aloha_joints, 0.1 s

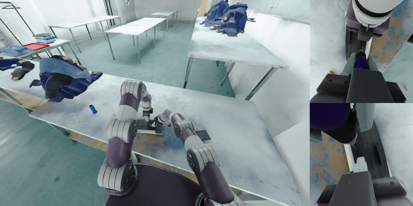R joints -30 85 8 39 44 45 -99, 515 199 58, -7 52 -85, 99 13 0, 0. L joints 7 49 4 94 1 33 -88, 503 245 171, 0 -1 -100, -99 -17 0, 37. Torso joints 765. Base. Camera 21 27 883, 67 21 -71, 31 -95 0
[0.128, 0.849, 0.069, 1.639, 0.010, 0.585, -1.539, 0.39, -0.524, 1.476, 0.135, 0.683, 0.763, 0.777, -1.720, 0.00, 0.765, 0.000, 0.000, 0.000]

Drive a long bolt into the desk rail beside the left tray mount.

[0.127, 0.853, 0.071, 1.637, 0.011, 0.579, -1.540, 0.00, -0.523, 1.477, 0.134, 0.682, 0.763, 0.778, -1.719, 0.00, 0.765, 0.000, 0.000, 0.000]
